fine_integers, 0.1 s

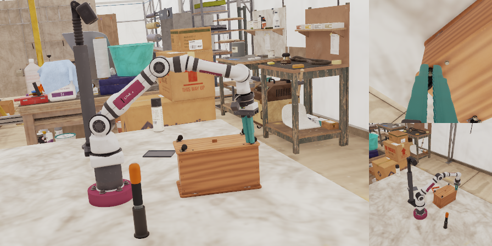R 509 -156 195, 11 5 -99, -61 79 -3, 6. Camera -60 -1504 608, 23 95 -22, 96 -25 -8
50913,-15650,19485,-9715,28621,156,599

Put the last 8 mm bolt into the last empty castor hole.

50911,-15643,19209,-9698,28624,149,0
